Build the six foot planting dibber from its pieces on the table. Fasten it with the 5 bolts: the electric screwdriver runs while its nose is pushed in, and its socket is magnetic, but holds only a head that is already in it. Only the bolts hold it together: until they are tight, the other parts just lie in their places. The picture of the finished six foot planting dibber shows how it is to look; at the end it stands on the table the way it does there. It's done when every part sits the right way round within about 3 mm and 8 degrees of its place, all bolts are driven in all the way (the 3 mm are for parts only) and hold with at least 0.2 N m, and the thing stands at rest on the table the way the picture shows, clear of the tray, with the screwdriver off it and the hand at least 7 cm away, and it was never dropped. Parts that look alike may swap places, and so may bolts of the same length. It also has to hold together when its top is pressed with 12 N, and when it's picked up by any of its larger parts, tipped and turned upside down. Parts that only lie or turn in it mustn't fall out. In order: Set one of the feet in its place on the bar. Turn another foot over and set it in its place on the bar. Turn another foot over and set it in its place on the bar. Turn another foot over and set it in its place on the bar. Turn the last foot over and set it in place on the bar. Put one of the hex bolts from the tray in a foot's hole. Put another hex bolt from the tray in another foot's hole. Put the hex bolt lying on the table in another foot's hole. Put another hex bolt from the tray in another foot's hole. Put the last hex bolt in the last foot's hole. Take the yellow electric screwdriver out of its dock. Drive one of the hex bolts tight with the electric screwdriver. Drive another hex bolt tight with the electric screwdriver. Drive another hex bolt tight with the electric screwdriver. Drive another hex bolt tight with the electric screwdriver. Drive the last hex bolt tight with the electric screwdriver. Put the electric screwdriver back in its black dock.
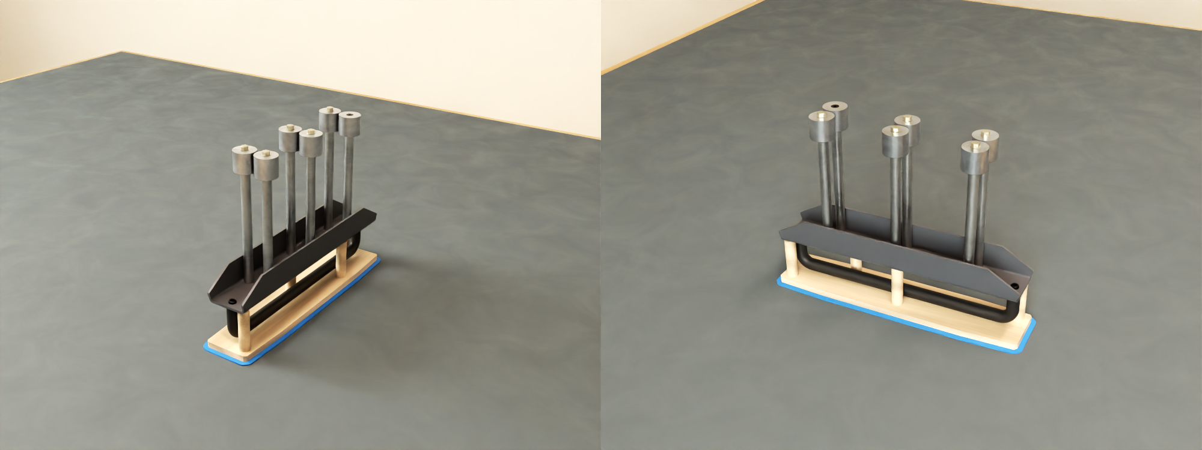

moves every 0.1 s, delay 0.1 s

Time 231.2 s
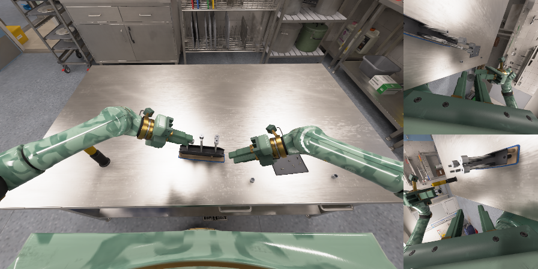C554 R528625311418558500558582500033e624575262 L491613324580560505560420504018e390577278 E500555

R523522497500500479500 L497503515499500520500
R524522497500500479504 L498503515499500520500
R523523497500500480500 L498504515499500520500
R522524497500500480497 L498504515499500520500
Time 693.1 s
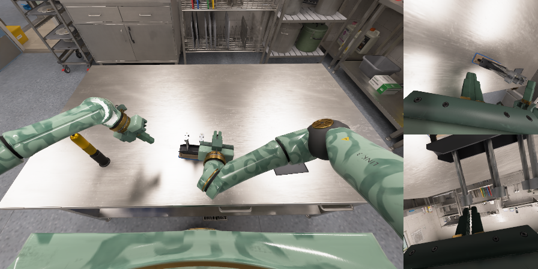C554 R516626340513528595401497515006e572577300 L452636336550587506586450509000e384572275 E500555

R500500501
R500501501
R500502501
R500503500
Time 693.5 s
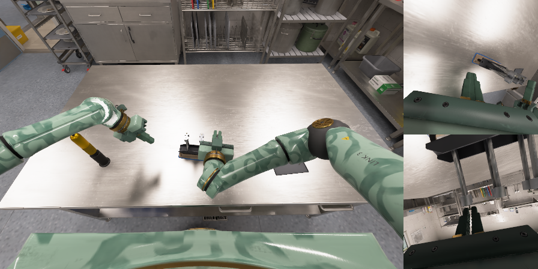C554 R516626340513528595401497515006e572577301 L452636336550587506586450509000e384572275 E500555

R500500500
hold
hold
hold
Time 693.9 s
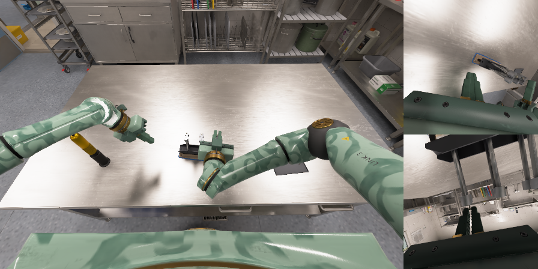C554 R516626340513528595401497515006e572577300 L452636336550587506586450509000e384572275 E500555

hold
hold
hold
hold
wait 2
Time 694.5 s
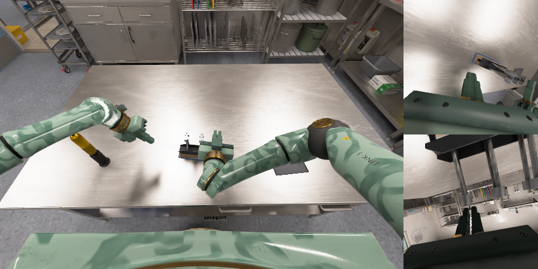C554 R516626340513528595401497515006e572577300 L452636336550587506586450509000e384572275 E500555

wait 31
R501501500
R501502500
R500503500
R500500500
hold
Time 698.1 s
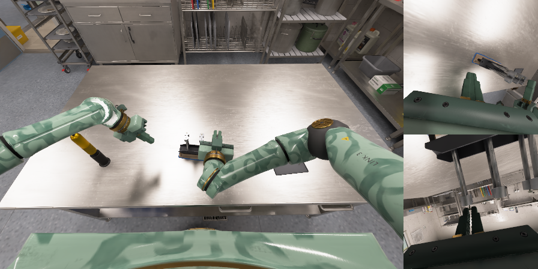C554 R516626340513528595401497515006e572577300 L452636336550587506586450509000e384572275 E500555

hold
R500500499
hold
hold
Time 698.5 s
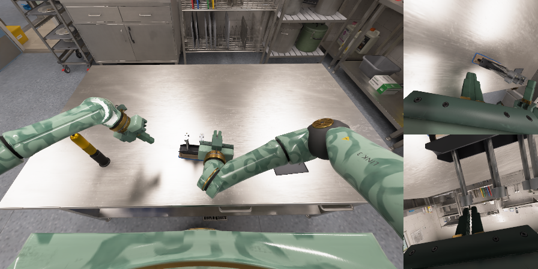C554 R516626340513528595401497515006e572577300 L452636336550587506586450509000e384572275 E500555

hold
hold
hold
hold
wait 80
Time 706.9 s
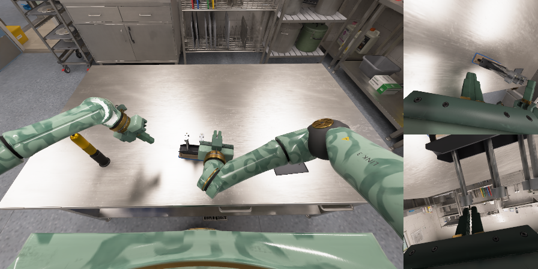C554 R516626340513528595401497515006e572577300 L452636336550587506586450509000e384572275 E500555

hold
hold
hold
hold
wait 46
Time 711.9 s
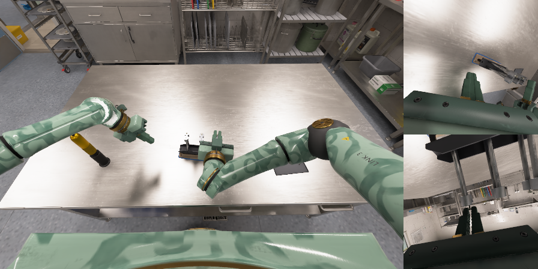C554 R516626340513528595401497515006e572577300 L452636336550587506586450509000e384572275 E500555

R500498500
R500497500500500499500
R500498500501501497500
R499499499502500494500
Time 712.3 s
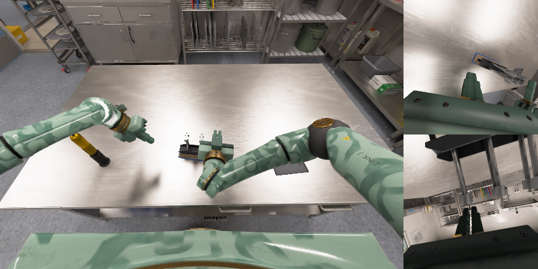C554 R516625340514527595401499515006e572577300 L452636336550587506586450509000e384572275 E500555

R499499499502500491500
R499499499503500489500
R499499499503500489500
R499500499503500490500
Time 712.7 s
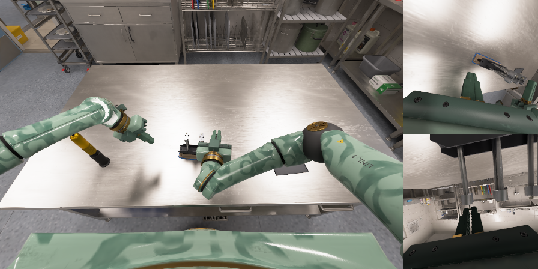C554 R515625340518521596402513515006e569580299 L452636336550587506586450509000e384572275 E500555

hold
hold
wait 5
R501499500500500499500
hold
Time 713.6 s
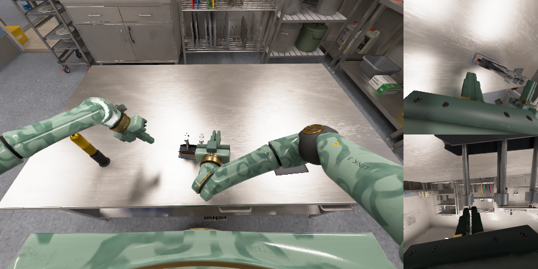C554 R515625340519519596403517516006e568580299 L452636336550587506586450509000e384572275 E500555

hold
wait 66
R499500499
R499501500
R500502500
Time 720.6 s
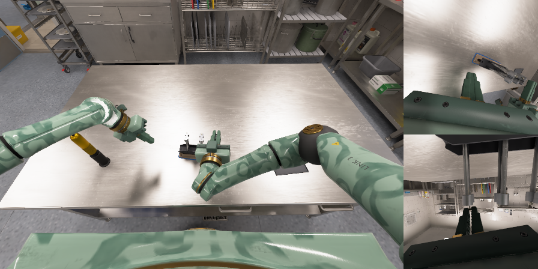C554 R515625340519519596403518516006e568581299 L452636336550587506586450509000e384572275 E500555

R500502500
R500502500
R500500500
hold
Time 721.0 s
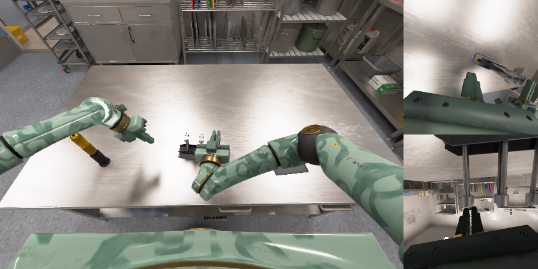C554 R515625340519518596403518516006e567581299 L452636336550587506586450509000e384573275 E500555

hold
hold
R500499499
hold
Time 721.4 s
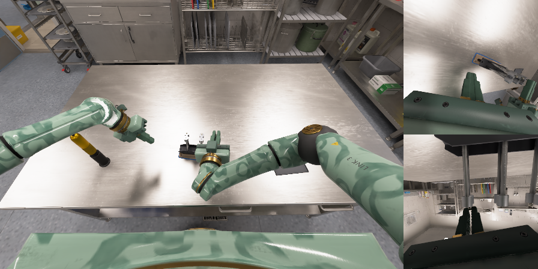C554 R515625340519519596403518516006e568581299 L452636336550587506586450509000e384572275 E500555

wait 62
R500501499
hold
R500501499
R500501500
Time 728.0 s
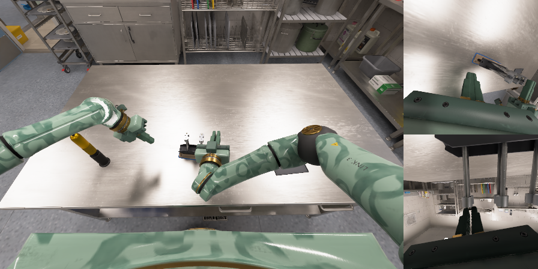C554 R515626340519519596403518516006e567581299 L452636336550587506586450509000e384572275 E500555

R501502500
hold
R501501500
R501501500
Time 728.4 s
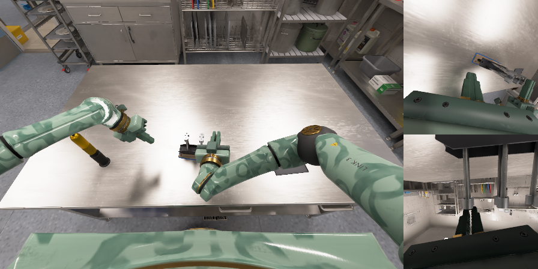C554 R516627340519519596403518516006e567581299 L452636336550587506586450509000e384572275 E500555

R500501500
R500501500
hold
hold
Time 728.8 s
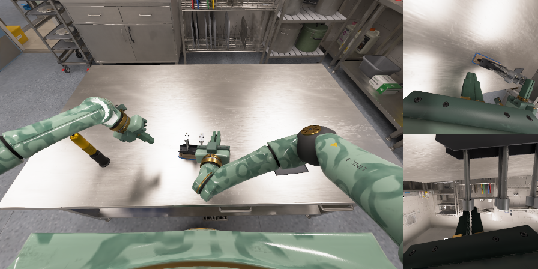C554 R516627340519519596403518516006e567581299 L452636336550587506586450509000e384572275 E500555

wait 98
R500499500
hold
hold
hold
hold
hold
hold
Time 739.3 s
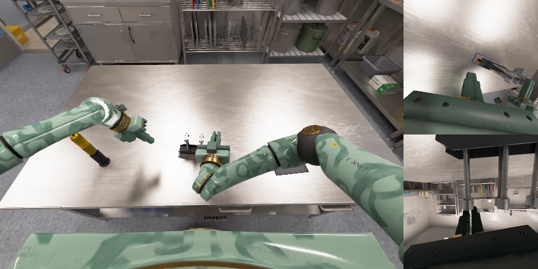C554 R516627340519519596403518516006e567581299 L452636336550587506586450509000e384572275 E500555

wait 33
R500499499500500500514
R500499499500500500508
hold
R500500500
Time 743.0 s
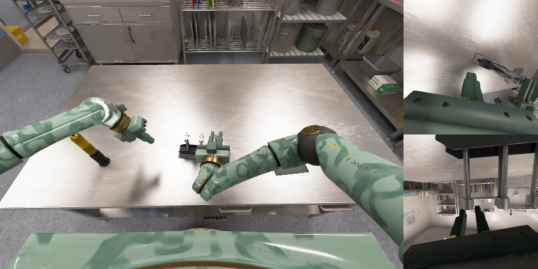C554 R516627340519519596403518516014e567581299 L452636336550587506586450509000e384572275 E500555

R500499500
R500497498
R501495496500500501500
R502491493498501501500
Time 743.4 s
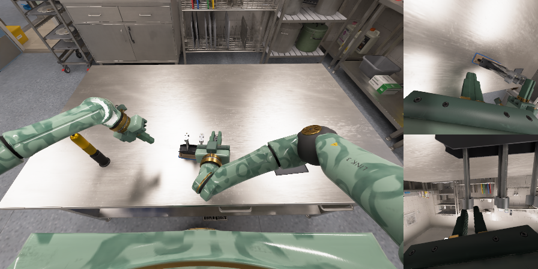C554 R516626340519519596403518515014e568581298 L452636336550587506586450509000e384572275 E500555

R508488491496502502500
R516488489494503504500
R527492489493504506500
R539497489490505507500e539491495
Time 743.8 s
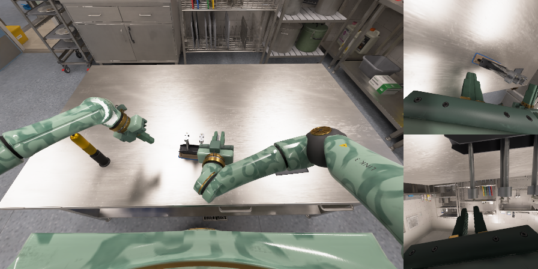C554 R520622336521527594403515517014e577581297 L452636336550587506586450509000e384572275 E500555

R548503491488506508500
R554508494488507508500
R557512496488507508500e547472493
R557515497488507507500
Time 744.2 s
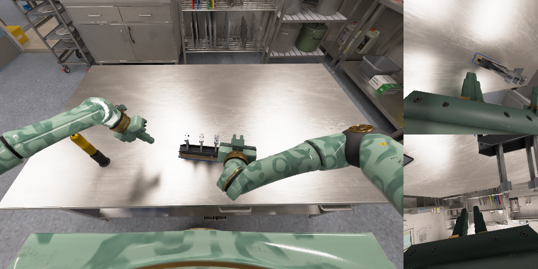C554 R540624333524544586403507523014e597572294 L452636336550587506586450509000e384573275 E500555

R554517498487508507500
R552519499487509507500
R550521499487509507500e533474483
R551522498487508507500
